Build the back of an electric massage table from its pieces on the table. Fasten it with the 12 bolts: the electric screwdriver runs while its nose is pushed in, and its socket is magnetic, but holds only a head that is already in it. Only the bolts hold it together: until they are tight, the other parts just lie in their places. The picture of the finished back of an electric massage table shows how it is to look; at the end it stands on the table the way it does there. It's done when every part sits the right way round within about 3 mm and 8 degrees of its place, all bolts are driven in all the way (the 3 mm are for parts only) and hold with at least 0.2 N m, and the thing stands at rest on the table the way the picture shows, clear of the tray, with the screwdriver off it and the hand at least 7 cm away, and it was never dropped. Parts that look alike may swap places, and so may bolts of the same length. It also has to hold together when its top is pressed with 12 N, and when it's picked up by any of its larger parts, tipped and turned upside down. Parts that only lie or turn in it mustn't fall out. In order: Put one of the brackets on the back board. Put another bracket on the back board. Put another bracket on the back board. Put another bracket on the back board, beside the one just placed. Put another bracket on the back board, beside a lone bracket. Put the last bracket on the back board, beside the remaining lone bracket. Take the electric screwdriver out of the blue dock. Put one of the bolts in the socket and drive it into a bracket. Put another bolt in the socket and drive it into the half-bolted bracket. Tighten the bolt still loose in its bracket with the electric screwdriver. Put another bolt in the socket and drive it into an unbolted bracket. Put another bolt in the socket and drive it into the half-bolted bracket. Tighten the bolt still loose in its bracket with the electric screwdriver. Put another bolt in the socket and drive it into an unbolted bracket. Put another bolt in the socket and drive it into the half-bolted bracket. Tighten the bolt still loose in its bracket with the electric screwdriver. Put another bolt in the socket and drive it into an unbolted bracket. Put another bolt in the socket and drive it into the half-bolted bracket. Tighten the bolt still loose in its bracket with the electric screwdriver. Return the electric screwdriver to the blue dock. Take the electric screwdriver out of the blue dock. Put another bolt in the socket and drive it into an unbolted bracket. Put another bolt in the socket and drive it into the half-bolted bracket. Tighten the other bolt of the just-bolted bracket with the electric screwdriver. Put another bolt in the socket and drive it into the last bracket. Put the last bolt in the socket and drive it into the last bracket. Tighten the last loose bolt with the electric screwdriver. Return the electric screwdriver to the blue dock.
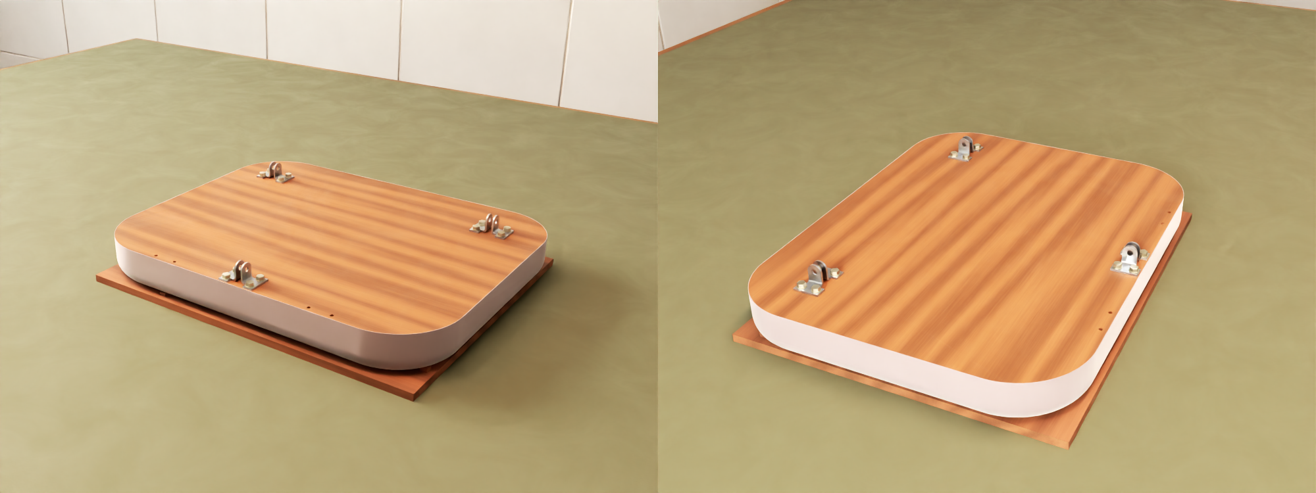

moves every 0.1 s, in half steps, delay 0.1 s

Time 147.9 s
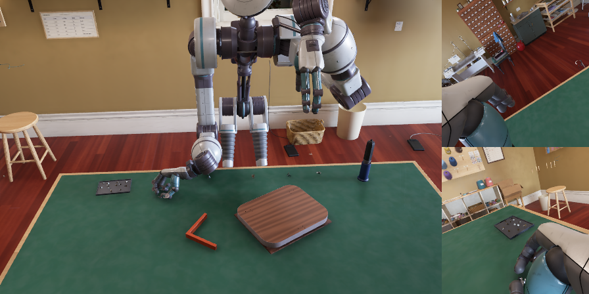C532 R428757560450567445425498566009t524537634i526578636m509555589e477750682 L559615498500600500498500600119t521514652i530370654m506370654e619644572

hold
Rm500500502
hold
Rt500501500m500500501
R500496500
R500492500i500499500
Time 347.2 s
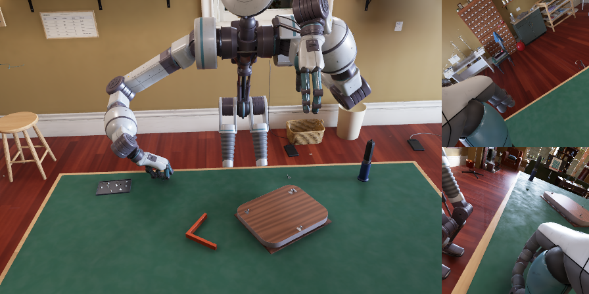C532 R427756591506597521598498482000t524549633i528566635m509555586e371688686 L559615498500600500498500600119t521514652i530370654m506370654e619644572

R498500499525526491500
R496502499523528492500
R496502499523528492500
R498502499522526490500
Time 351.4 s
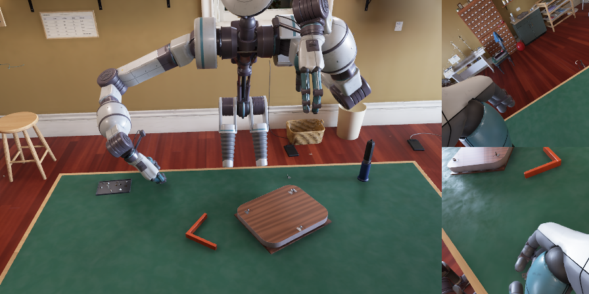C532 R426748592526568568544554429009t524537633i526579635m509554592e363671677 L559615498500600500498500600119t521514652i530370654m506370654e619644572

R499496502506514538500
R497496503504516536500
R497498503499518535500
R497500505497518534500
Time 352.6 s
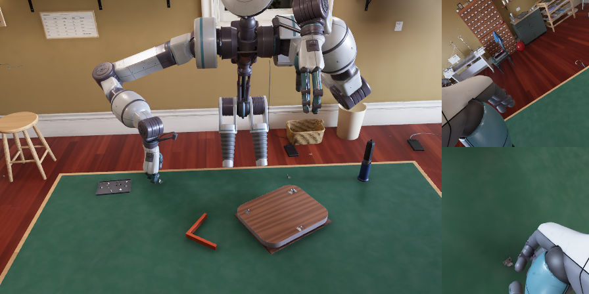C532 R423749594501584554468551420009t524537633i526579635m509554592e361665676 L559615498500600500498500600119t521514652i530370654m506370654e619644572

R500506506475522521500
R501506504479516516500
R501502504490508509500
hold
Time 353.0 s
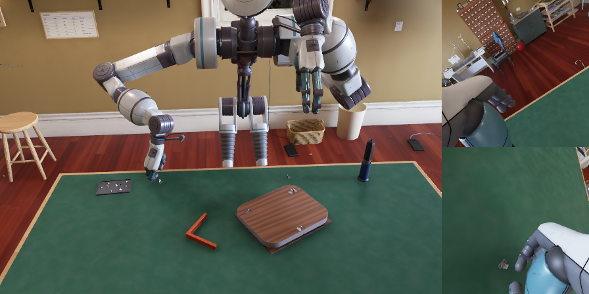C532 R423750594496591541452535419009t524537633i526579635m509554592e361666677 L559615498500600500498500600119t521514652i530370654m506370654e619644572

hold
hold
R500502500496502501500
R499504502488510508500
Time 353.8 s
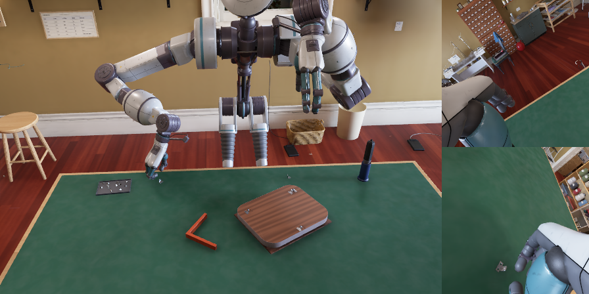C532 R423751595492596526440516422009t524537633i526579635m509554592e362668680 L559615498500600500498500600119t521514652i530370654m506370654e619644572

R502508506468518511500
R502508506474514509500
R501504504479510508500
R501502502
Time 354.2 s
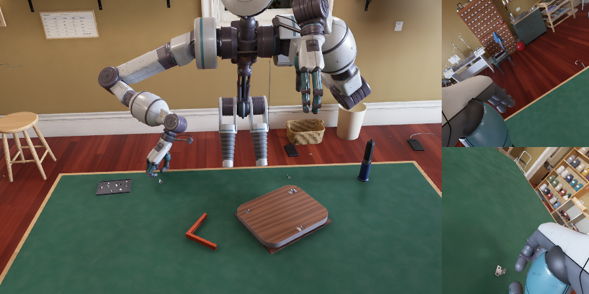C532 R423753595486599505430494429009t524537633i526579635m509554592e364675686 L559615498500600500498500600119t521514652i530370654m506370654e619644572

R501502502496502501500
hold
hold
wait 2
Re521544538
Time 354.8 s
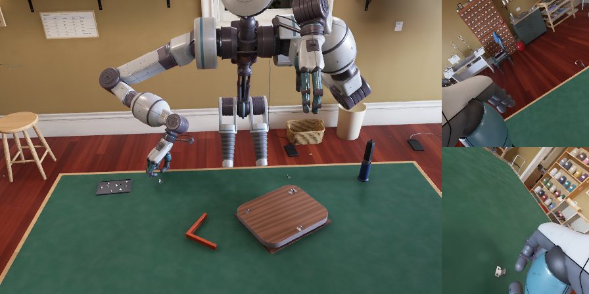C532 R423753595486599503429492430009t524537633i526579635m509554592e365675686 L559615498500600500498500600119t521514652i530370654m506370654e619644572

hold
hold
hold
hold
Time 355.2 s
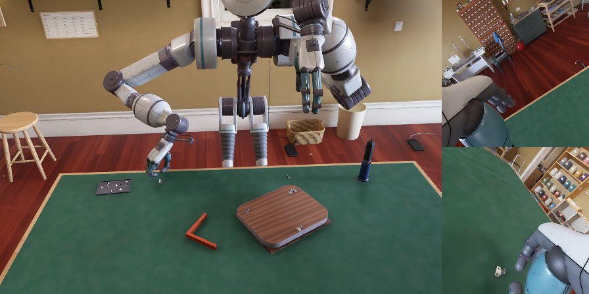C532 R423753595486599503429492430009t524537633i526579635m509554592e367681691 L559614498500600500498500600119t521514652i530370654m506370654e619644572

hold
hold
hold
hold
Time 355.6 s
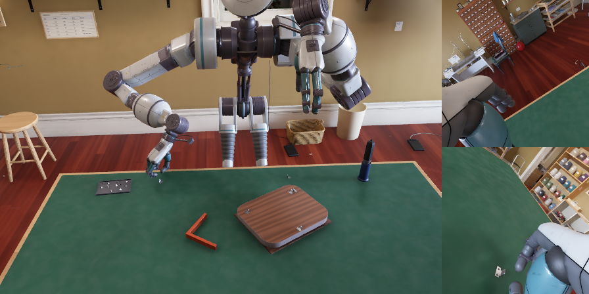C532 R423753595486599503429492430009t524537633i526579635m509554592e367681691 L559615498500600500498500600119t521514652i530370654m506370654e619644572

hold
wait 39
R499500498500498500500
R501500496500496500500
R502502491500492500500
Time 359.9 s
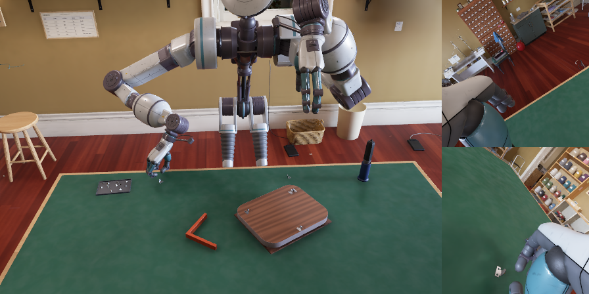C532 R423753595486599503430492429009t524537633i526579635m509554592e367680691 L559615498500600500498500600119t521514652i530370654m506370654e619644572

R504506484500486500500
R505510480500482500500
R505514480498480499500
R503516482498482499500
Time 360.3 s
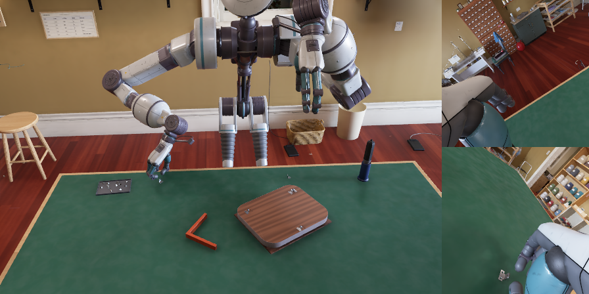C532 R424754591485599502437492423009t524537633i526579635m509554592e366679690 L559615498500600500498500600119t521514652i530370654m506370654e619644572

R501516489498486501500
R502514493500492500500
R501510498
R500506500t500504500i500497500
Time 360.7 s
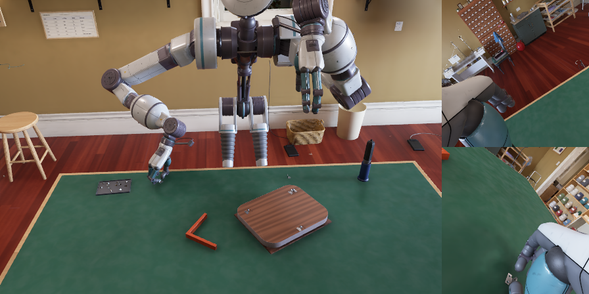C532 R424757589485599500444492418009t524537633i526579635m509554592e366678690 L559615498500600500498500600119t521514652i530370654m506370654e619644572

Rt500506500i500495500
Ri500495500
Ri501495500
Rt501502500i501495500
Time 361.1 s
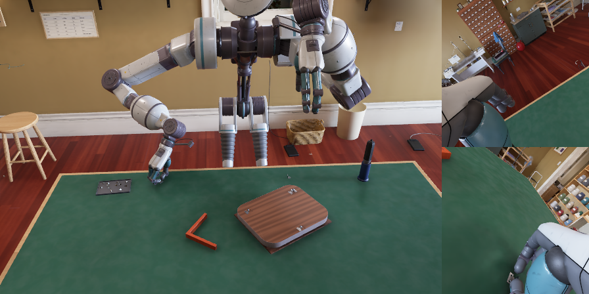C532 R424758589485599500444492418002t524542633i527574636m509554592e366678690 L559615498500600500498500600119t521514652i530370654m506370654e619644572

Rt500502500i500495500
Rt500503500i500495500
Rt500504500i500498500
Rt500501499i500498498
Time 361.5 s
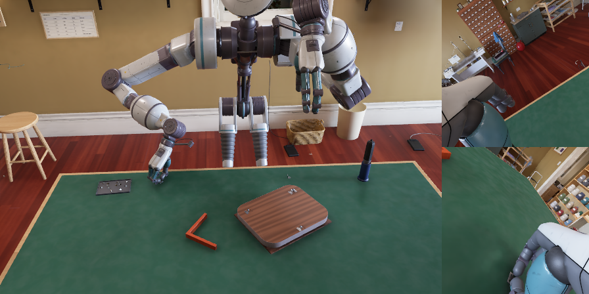C532 R424758589485599500444492418000t524544634i527569636m509554592e366678690 L559615498500600500498500600119t521514652i530370654m506370654e619644572

Rt501502498i501496497m500500497
Rt501503498i501495497m500499496
Rt501504498m500500496
Rm500500496
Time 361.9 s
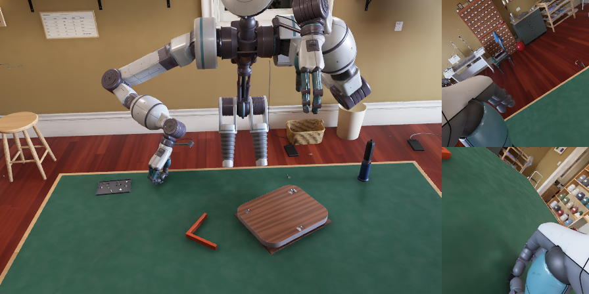C532 R424758589485599500444492418000t524544633i527569636m509554590e366678690 L559615498500600500498500600119t521514652i530370654m506370654e619644572

Rm500500496
Rm500500496
R500496500m500500496
R503488497m500500496
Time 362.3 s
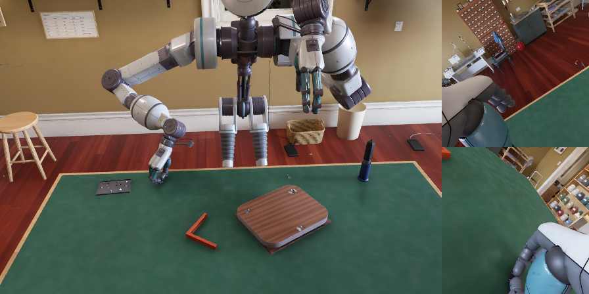C532 R424758589485599500444492418000t525544633i527569636m509554584e366678690 L559615498500600500498500600119t521514652i530370654m506370654e619644572

R512480492501498498500m500500496
R524474483m500501497
R542466472503496495500m500501498
R558462461506494492500
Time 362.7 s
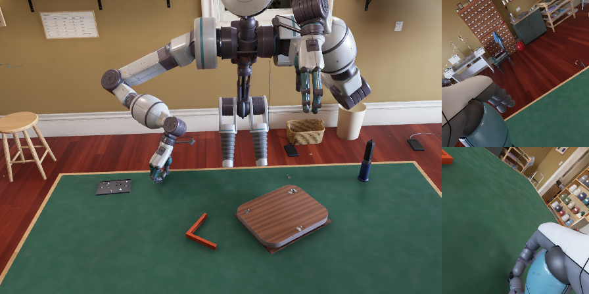C532 R426754588486599501445493417000t525544633i527569636m509555580e366679688 L559615498500600500498500600119t521514652i530370654m506370654e619644572

R572462451508492490500
R579462447505490488500
R583460446505490488500t500504498
R583456446505488488500
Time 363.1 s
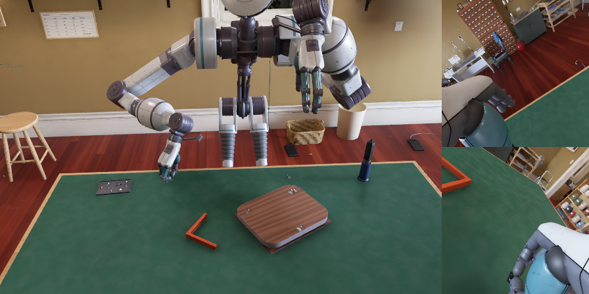C532 R440747579493600504449500414000t525544633i527569636m509555579e374693680 L559615498500600500498500600119t521514652i530370654m506370654e619644572

R583456446506488490500
R581456447504486491500
R581456447503484489500
R581456447503484489500
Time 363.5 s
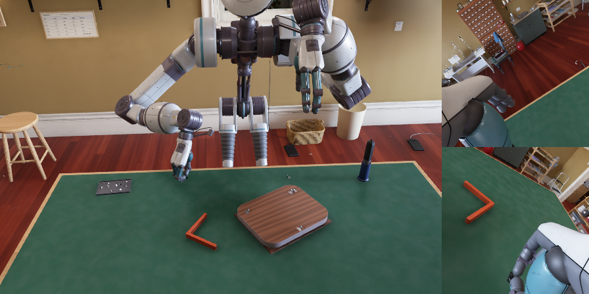C532 R458738568499600507457506410000t525544633i527569636m509555579e385706664 L559615498500600500498500600119t521514652i530370654m506370654e619644572

R583458446502482491500
R585460446502482491500
R584464444500480492500
R584470444500478492500
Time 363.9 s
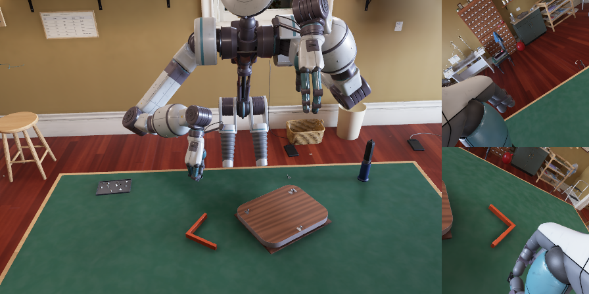C532 R477728555505599510470511405000t525544633i527569636m509555579e401714642 L559615498500600500498500600119t521514652i530370654m506370654e619644572

R587476445498478492500
R589482445498478492500
R589488445496476495500
R590494442495474495500
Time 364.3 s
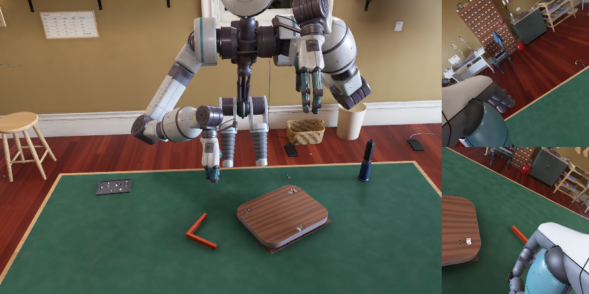C532 R495724544508599510486511402000t525544633i527569636m509555579e414716627 L559615498500600500498500600119t521514652i530370654m506370654e619644572

R590502444495474495500
R590508444493474498500
R589514445493474498500
R589520445491474498500
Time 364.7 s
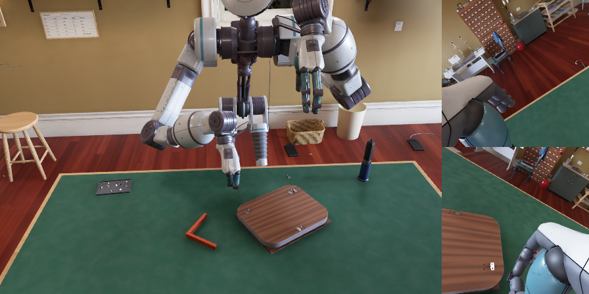C532 R511724534508599509503509400000t525544633i527569636m509555579e423716619 L559615498500600500498500600119t521514652i530370654m506370654e619644572

R589524445490474501500
R589528447490474501500i501495497
R589528447488472503500
R587530447488472503500
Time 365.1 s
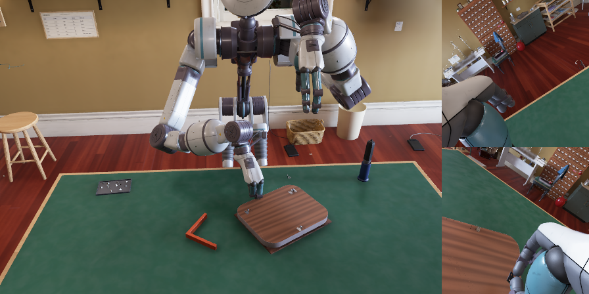C532 R532729521505600505524504403000t525544633i527569636m509555579e439715608 L559615498500600500498500600119t521514652i530370654m506370654e619644572

R587528447486474504500
R589528447485474506500
R589530447486474508500
R584528450486476508500
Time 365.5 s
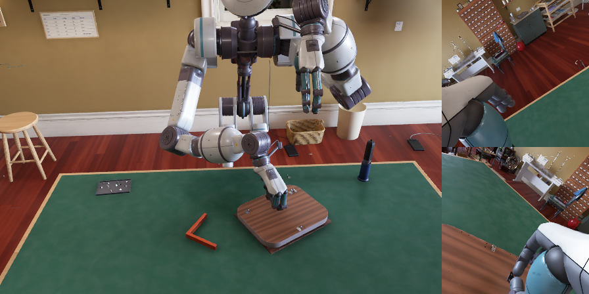C532 R550734509499600497542498409000t525544633i527569636m509555579e452712599 L559615498500600500498500600119t521514652i530370654m506370654e619644572

R573528457485480506500
R557526468486484504500
R535520478490488503500
R517514487492492502500
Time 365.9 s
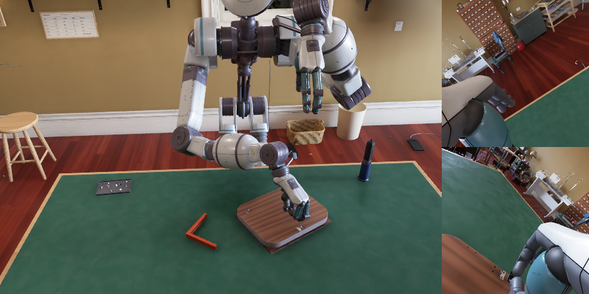C532 R564739501495599489555493417000t525544633i527569636m509555579e462710595 L559615498500600500498500600119t521514652i530370654m506370654e619644572

R507508494
hold
hold
hold
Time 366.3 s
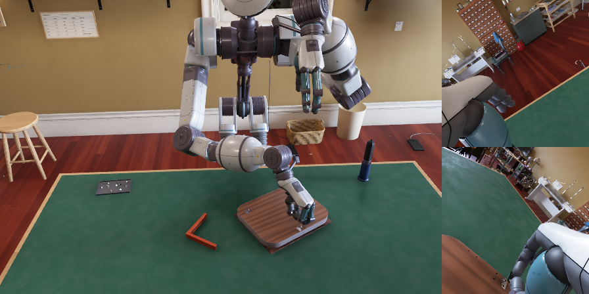C532 R565740499495599486557492418000t525544633i527569636m509555579e462710595 L559615498500600500498500600119t521514652i530370654m506370654e619644572

Re598584577
hold
hold
hold
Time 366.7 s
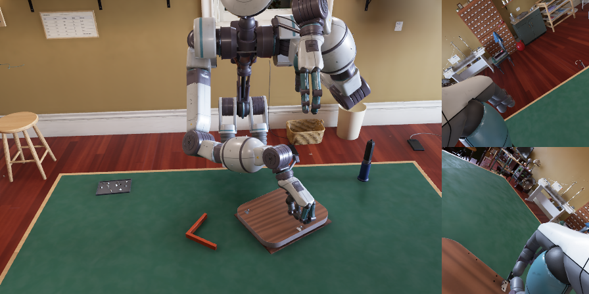C532 R566741500496599487557492418000t524544633i527569636m509555579e474720605 L559615498500600500498500600119t521514652i530370654m506370654e619644572

hold
hold
hold
hold
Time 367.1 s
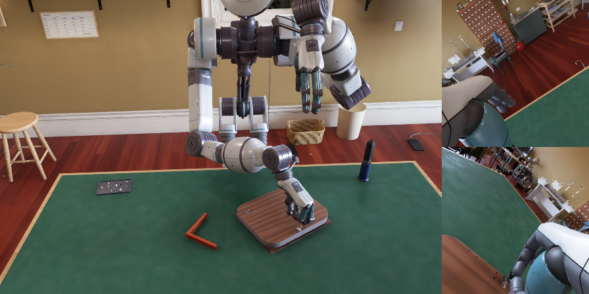C532 R565741499495599486557491418000t524544633i527569636m509555579e474720605 L559615498500600500498500600119t521514652i530370654m506370654e619644572

hold
hold
hold
hold
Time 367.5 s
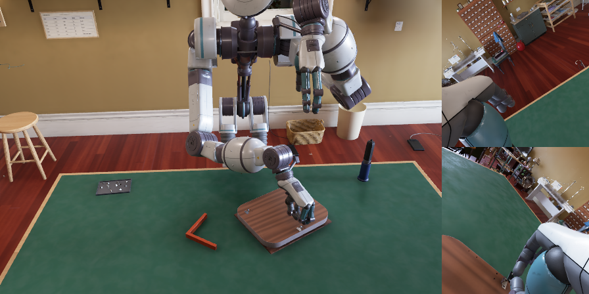C532 R566740499495599486557491418000t524544633i527569636m509555579e475720605 L559615498500600500498500600119t521514652i530370654m506370654e619644572

hold
hold
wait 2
Ri501495498
R504500501
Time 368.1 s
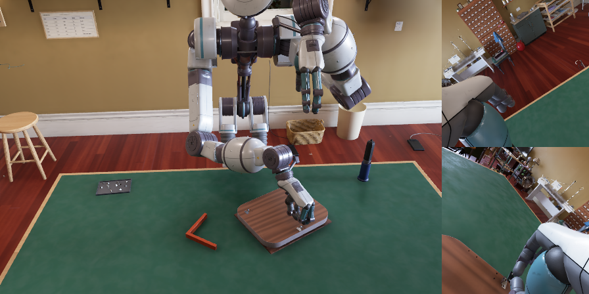C532 R565740499495599486557491418000t524544633i527569636m509555579e475720605 L559615498500600500498500600119t521514652i530370654m506370654e619644572

R509502502
R515504502
R517506502
R518508503
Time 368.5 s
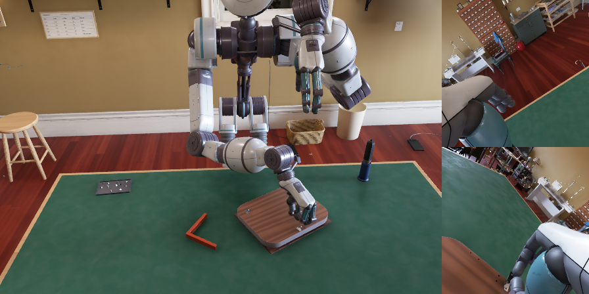C532 R568741500495599486557491418000t524544633i527569636m509555579e476720605 L559615498500600500498500600119t521514652i530370654m506370654e619644572

R513512503
R509516502
R504518499
R502520499
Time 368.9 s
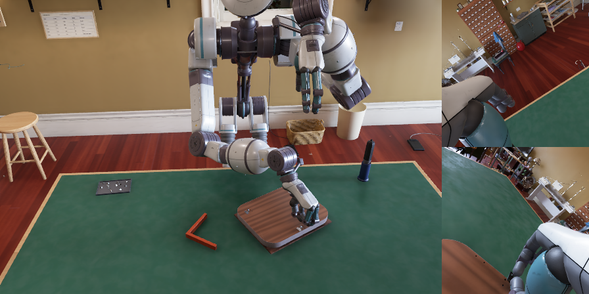C532 R570744500495599486557491418000t524544633i527569636m509555579e478721605 L559615498500600500498500600119t521514652i530370654m506370654e619644572

R500518500
R500514500
R500510500
R500508500
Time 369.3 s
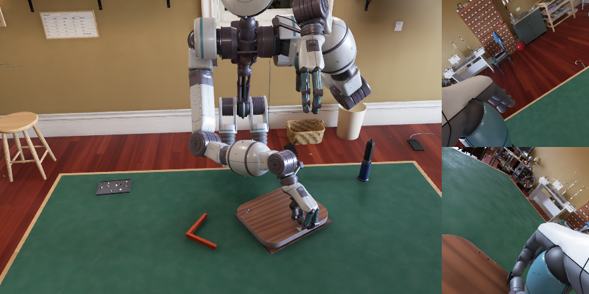C532 R570747500495599486557491418000t524544633i527569636m509555579e478722606 L559615498500600500498500600119t521514652i530370654m506370654e619644572

R500506500
hold
Rt500502499i500497498
Rt500501500i500499500
